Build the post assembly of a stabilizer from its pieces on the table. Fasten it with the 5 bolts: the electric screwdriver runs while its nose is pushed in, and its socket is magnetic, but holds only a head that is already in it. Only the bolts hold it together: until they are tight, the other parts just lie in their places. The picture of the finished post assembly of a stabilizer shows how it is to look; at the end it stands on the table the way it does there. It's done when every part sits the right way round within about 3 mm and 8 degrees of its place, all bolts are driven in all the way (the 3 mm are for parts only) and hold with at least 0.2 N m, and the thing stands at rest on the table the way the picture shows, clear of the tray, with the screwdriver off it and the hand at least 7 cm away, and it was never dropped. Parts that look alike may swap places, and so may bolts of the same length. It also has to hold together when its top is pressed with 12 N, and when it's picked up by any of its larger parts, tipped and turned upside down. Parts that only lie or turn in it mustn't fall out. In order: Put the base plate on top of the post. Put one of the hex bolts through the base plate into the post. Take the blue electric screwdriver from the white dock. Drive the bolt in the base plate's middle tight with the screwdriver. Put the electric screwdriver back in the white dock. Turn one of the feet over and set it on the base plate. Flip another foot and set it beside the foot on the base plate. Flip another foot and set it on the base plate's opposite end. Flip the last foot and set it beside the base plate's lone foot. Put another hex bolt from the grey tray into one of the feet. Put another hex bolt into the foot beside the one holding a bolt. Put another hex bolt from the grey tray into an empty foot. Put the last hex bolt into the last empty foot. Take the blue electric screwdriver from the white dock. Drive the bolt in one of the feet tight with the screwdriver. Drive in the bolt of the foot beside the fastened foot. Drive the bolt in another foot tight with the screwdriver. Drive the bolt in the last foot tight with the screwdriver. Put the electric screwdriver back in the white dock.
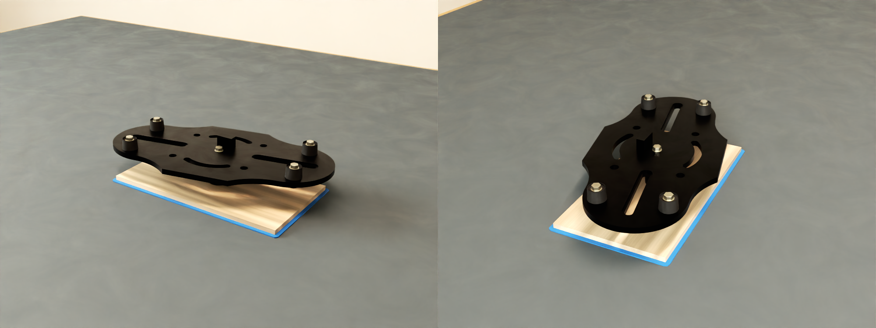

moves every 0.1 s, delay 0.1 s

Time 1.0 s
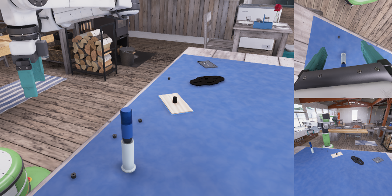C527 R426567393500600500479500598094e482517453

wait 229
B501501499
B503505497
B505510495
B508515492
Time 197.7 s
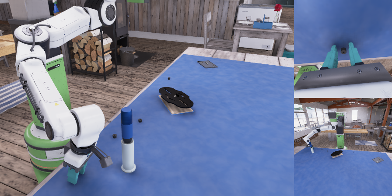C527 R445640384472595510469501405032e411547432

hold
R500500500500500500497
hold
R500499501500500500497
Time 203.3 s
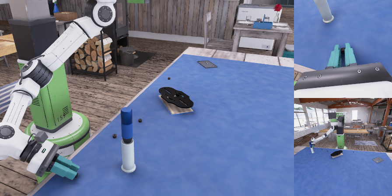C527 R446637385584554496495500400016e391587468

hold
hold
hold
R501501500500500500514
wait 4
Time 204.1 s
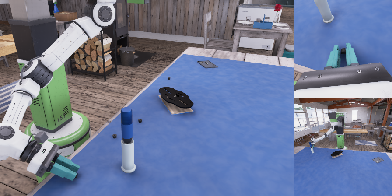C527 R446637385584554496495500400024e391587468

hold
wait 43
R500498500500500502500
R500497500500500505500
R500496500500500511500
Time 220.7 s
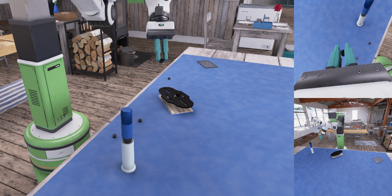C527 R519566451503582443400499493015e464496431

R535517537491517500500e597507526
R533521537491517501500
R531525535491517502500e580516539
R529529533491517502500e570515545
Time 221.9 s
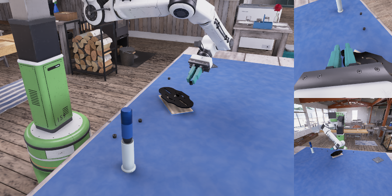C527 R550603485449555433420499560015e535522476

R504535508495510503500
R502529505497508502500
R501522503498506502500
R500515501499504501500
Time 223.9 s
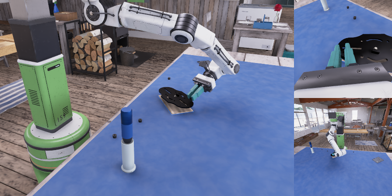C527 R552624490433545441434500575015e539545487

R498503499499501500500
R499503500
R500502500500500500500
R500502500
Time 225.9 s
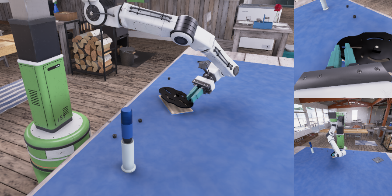C527 R551626489432545441434500576015e539547488

hold
hold
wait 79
R500498500
R500497499500499499500
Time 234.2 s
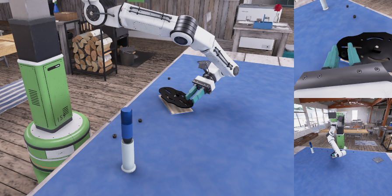C527 R551626489432545441434500576028e539547488

R499495497501497499500
R499493493502495498500
R498491488504491497500
R496490483505486496510
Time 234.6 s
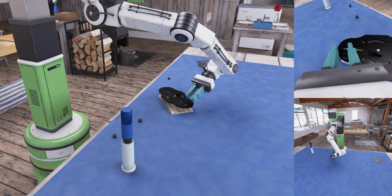C527 R551624487437547439430500572028e538544486

R494490478507482495500
R493491474509478494500
R491493470511475494500
R489495469512473495500e473469456
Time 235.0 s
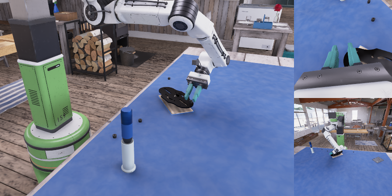C527 R549620477460559430413499549029e535531475

R486497468513472496500e461482444
R484498469514471497500e450492437
R483498470514471498500e440497437
R482499473514471499500e437491446
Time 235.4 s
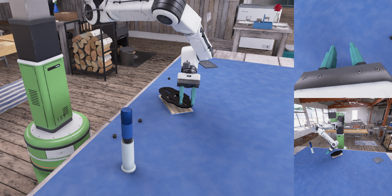C527 R543619464492574433400498510038e519521453

R479501475514471501500
R477499478513471503500
R474500479513471504500e430480470
R472501481513471505500e423488473
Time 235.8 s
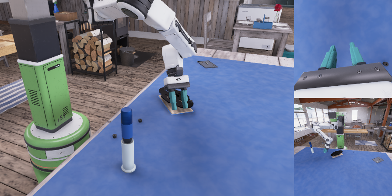C527 R534619454515586451405498468038e494514434

R469502482513471507500e419496478
R468503485512471508500e425498486
R466504485511471509500
R465505486510471511500
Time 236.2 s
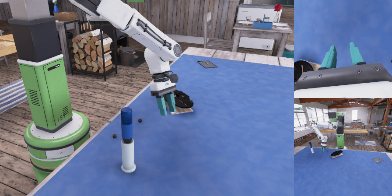C527 R521621447521595475427498432038e462511425

R465505488508471512500
R464505489507471512500e474491503
R461506490506471513500e463509499
R459507491505471513500e457523497
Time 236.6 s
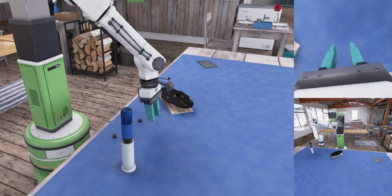C527 R506623442511599493461498408038e449504427

R459508494503470514500e460529497
R459509495502470514500e471526498
R460510495500471514500e484517499
R462511494498472514500e491513500
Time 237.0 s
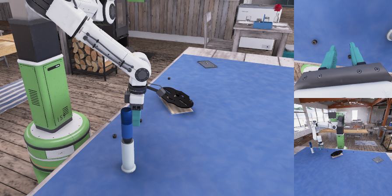C527 R489626440493600498503499400038e433514426

R466514495498474513500
R472515496498478511500e498514499
R479515498498483508500e497517498
R484515500498487506500
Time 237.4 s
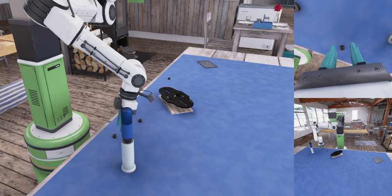C527 R475633438477597490540500408038e429521425

R491513500498491505500
R496513500499494503500e506512497
R498510499e498513499
R499506500e493513501
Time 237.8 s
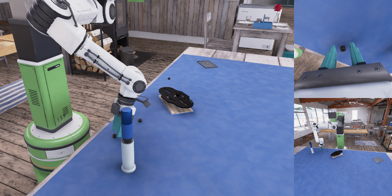C527 R472638438474595486549500413038e431526424

R500503500e492512501
R500501501
Re497504501
hold
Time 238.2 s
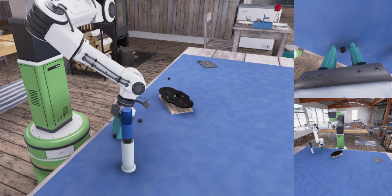C527 R472639438474595486549500413038e429529425

hold
R500498499
hold
hold
hold
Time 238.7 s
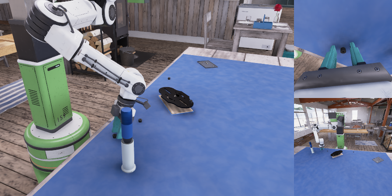C527 R472639438474595486549500413038e428529425

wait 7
R499500500
R498501500
R498502500
R499502500
hold
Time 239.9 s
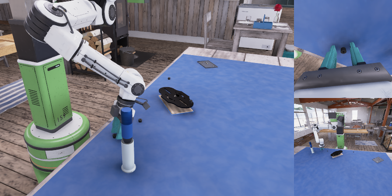C527 R471640438474595486549500413038e428529425

hold
R500500500500500500497
hold
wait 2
R500500500500500500497
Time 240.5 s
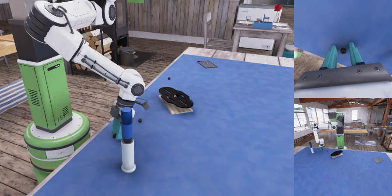C527 R471640438474595486549500413035e428530425

hold
R500500500500500500497
hold
R500500501500500500497
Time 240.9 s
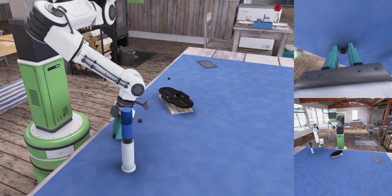C527 R471640437474595486549500413029e428530425

hold
R500500500500500500497
hold
R500500500500500500497
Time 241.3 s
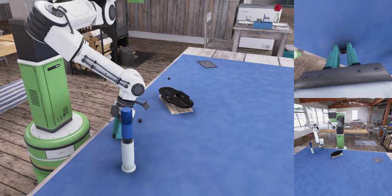C527 R471640438474595486549500413023e428530425

hold
R500500500500500500497
hold
R499500500500500500497
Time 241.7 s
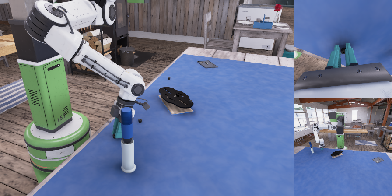C527 R472640438474595486549500413017e428530425

hold
hold
R500500500
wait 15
R500498500501500498500
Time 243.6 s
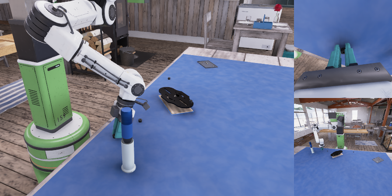C527 R471640438474595486549500413016e428530425

R500496500503500495500
R500495500506499490500
R500495501508499486500
R500496501512499481500
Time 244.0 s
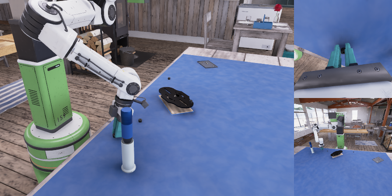C527 R472639437481598490549501413016e422528427

R501496501514498476500
R501496500515498474500
R501496500516498473500e438532543
R501497499516499473500
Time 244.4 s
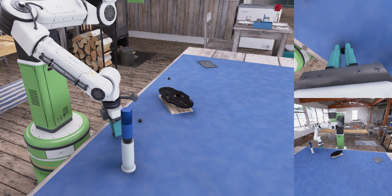C527 R472637438511599509551502414016e399529437

R500498500516499473500
R500499501516498473500
R500498501516498473500
R500499501515498476500
